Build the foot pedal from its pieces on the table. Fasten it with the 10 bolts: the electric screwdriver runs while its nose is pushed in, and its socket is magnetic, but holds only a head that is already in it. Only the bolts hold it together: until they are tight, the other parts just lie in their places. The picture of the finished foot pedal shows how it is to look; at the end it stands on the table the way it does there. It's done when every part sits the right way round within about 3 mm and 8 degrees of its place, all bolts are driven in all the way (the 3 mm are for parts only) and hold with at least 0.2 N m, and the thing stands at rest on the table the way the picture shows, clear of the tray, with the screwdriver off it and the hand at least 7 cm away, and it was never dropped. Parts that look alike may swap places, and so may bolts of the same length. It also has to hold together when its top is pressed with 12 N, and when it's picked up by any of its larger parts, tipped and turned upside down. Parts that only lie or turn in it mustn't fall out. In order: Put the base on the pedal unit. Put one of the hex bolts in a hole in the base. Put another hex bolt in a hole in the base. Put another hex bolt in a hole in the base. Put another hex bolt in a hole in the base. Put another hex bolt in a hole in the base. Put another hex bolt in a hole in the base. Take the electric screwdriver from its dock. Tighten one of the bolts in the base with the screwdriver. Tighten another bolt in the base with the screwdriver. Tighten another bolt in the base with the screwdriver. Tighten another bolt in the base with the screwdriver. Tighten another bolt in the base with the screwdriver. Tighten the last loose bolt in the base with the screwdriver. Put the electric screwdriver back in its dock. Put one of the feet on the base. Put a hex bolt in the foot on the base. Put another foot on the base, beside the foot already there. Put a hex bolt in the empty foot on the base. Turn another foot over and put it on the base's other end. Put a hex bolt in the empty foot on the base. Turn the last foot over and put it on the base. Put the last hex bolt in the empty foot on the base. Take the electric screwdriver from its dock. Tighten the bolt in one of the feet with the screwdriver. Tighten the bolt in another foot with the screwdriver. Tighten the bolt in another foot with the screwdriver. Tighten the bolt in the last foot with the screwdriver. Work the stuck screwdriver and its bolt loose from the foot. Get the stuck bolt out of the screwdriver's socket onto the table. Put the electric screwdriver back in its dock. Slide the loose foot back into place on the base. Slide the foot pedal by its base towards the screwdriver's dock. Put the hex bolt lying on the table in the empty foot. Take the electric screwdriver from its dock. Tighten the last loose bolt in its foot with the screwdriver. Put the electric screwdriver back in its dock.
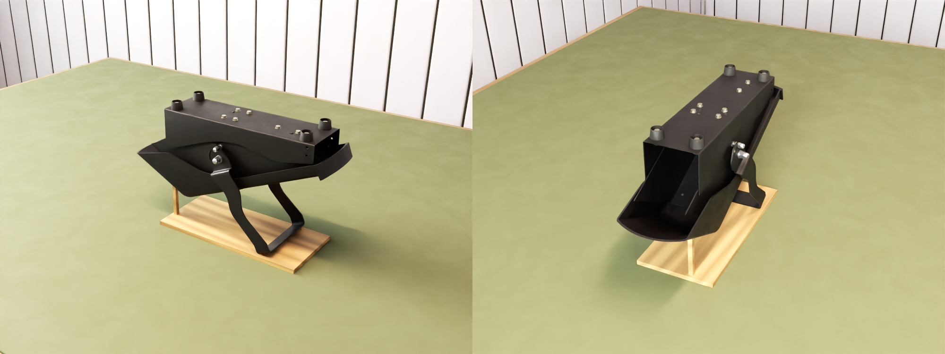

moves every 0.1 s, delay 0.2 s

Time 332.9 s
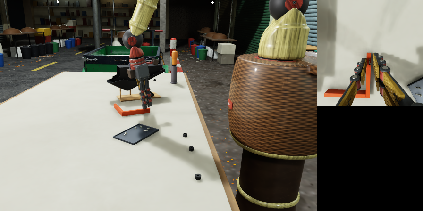C518 R485587528520598509548498413016e524428510

R498498498516496476506
R499500498516497477500
R499502498516499477514
R499502498516499477500
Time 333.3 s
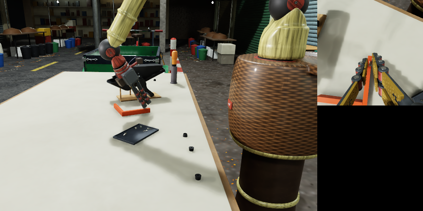C518 R483585527548583529554499416012e513444500

R498503499516500477500
R499503499515500477500
R500504499515500478495
R501505499513499482500
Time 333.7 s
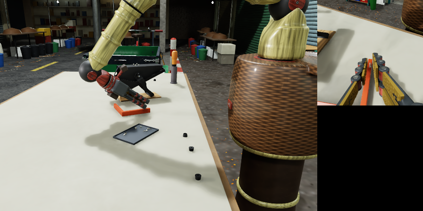C518 R482586526570556545555499416017e505470493

R502505499510499486500
R503502500506499491500
hold
hold
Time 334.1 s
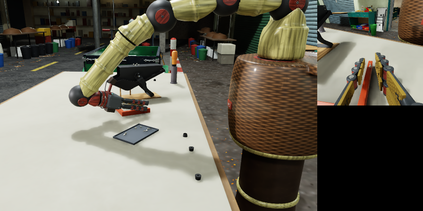C518 R481588525580529552554500416024e504497490

hold
hold
hold
hold
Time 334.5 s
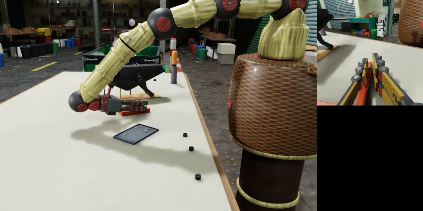C518 R482588525581524553555500416012e504502490

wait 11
R501499501
R501501502
R501502502
R502502502
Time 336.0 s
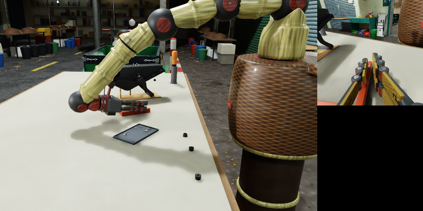C518 R481588525581524553555500416012e504502490

R501501501
hold
R502499501
hold
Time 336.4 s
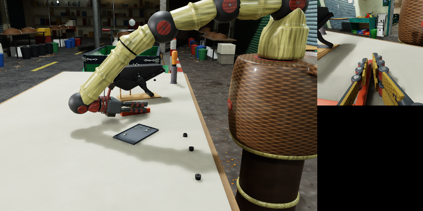C518 R481590526581524553555500416012e504504490

R502498501500500500488
hold
hold
hold
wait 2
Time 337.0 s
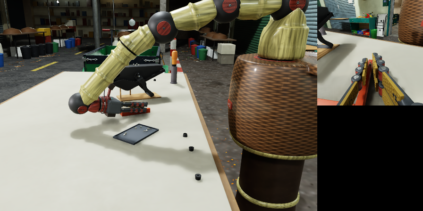C518 R481590526581524553555500416012e504504490

hold
hold
hold
hold
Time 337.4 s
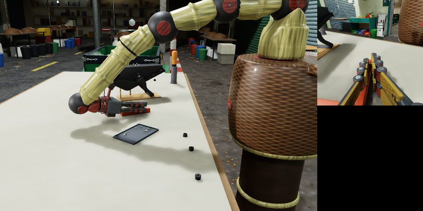C518 R481590526581524553555500416006e504504490

hold
hold
hold
hold
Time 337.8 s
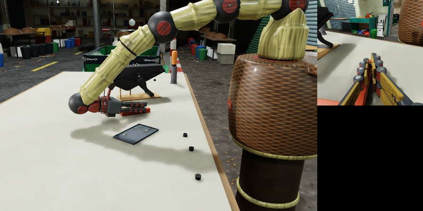C518 R481590526581524553555500416006e504504490

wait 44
R502494502499500501500
R502488502499500502500
R501479505497500505500
R501472508495500508500
R502464513491499512500
R504461517488498516500e502409513
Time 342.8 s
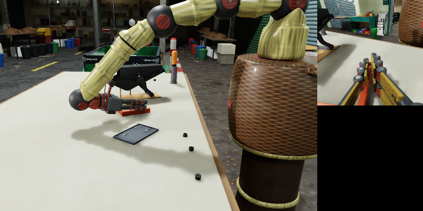C518 R481586526580527553555500417006e504497490

R506459519485497520500
R506459520484496521500
R507460522483495520500
R505457524483494520500
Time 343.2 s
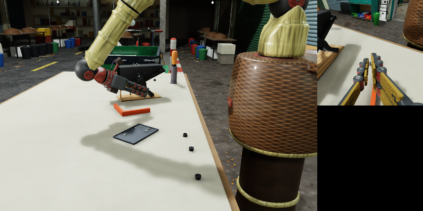C518 R482572532571550550558500418006e505461495

R504455526482492520500
R504455529482490519500
R505457533481488518500
R506461537481487517500
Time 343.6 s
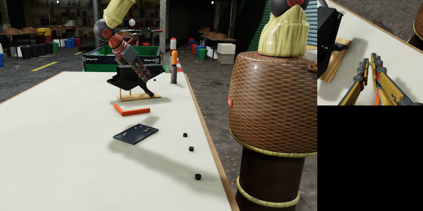C518 R484557541549577540565498424006e520424504

R506471544480485515500
R504480552480484514500
R503490559481482511500
R503495561483480509500
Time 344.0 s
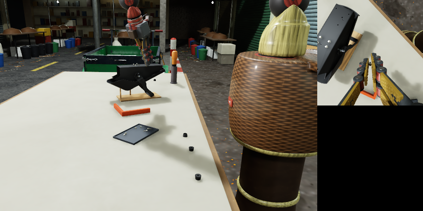C518 R486543555522595524579497438006e542401516

R503498560486479507500
R501500557489480506500
R501503547492482504500
R501508534495486502500
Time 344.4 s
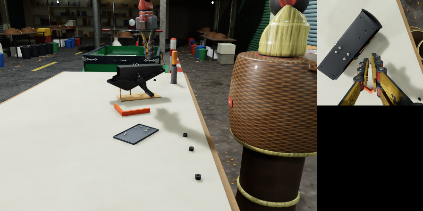C518 R486541579506600502592496461006e551400534

R501510519498491501500
R502510508
R501506502
hold
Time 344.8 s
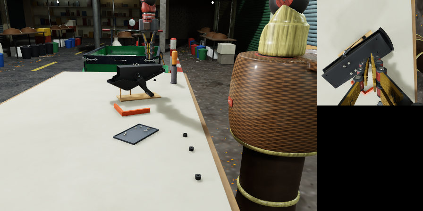C518 R486545594503600494598496481006e550406546

hold
R502498499500499500500
hold
hold
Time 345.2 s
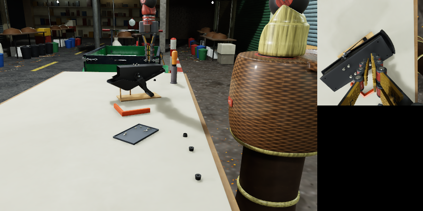C518 R486547595502600494598497481006e550407546

hold
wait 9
R501499499
R501501499
R501503499
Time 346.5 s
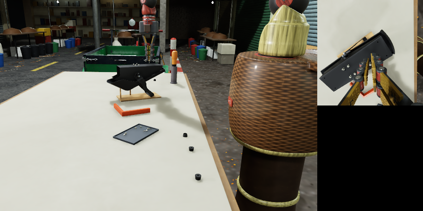C518 R487547595503600494598496482006e550407546

R501504499
R501503498
R501502498
R501501498
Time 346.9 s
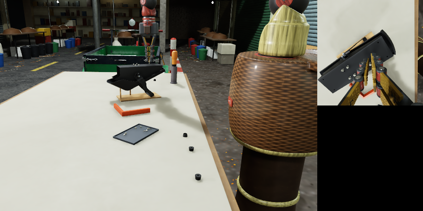C518 R487549595503600494598496482006e549408547

R501500498
R501500498
R501500498
R501501498
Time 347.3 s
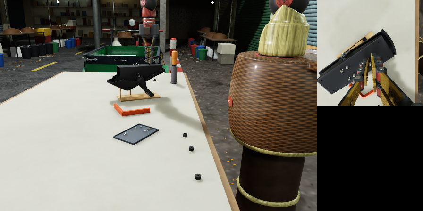C518 R487550594503600494598496482006e549409547

R501501498
R501500498
R501500498
R501501498
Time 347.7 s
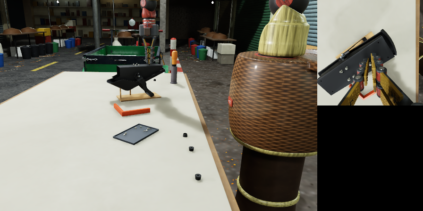C518 R487551594503600494598496482006e549409547

R501498499
hold
hold
hold
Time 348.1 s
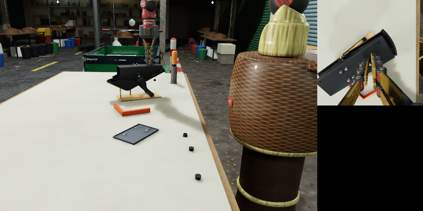C518 R487551594503600494598496482006e548409547

hold
hold
R501498498
hold
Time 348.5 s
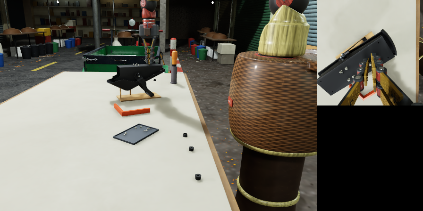C518 R487551594503600494598496482006e548409547

hold
hold
hold
hold
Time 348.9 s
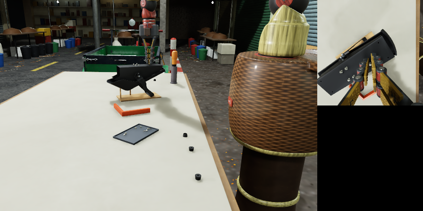C518 R487551594503600494598496482006e548409547

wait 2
R501499498
hold
R501501498
R500501498
R501501498
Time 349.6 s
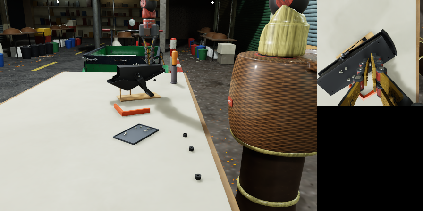C518 R487551594503600495598497482006e548409547

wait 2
R502500498
R502500499
R501500499
hold
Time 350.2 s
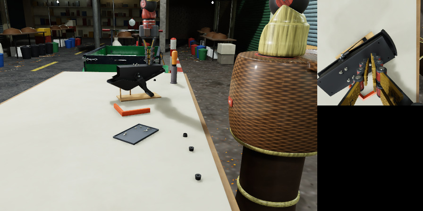C518 R487551594502600495598497482006e548410547

R501500498
hold
hold
hold
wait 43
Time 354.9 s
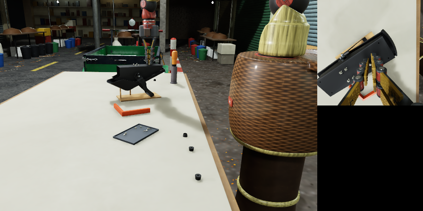C518 R487552594503600494598496482006e548410548

R501499498500500500514
R501499498500500500505
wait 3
R501498499
hold
R501496500
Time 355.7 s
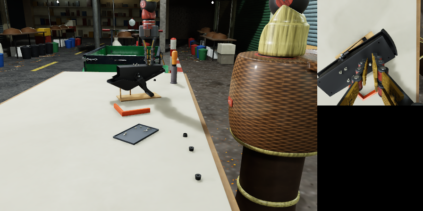C518 R487552594503600494598496482011e548410547

R501494499
R501491498500501500500
R501488497500502500500
R499485491500505500500
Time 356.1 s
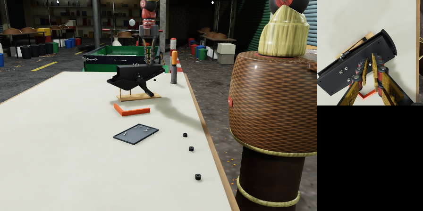C518 R487551594503600494598496482011e548409547

R497483483500511500504
R494486470500519500500
R491490459500528500500
R489496450500534500500
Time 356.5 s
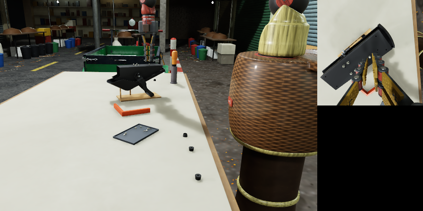C518 R486546590502600494596496472011e550406544

R488497447501538500503
R489498445500539500497
R488497446500540500500
R488498447500540500500
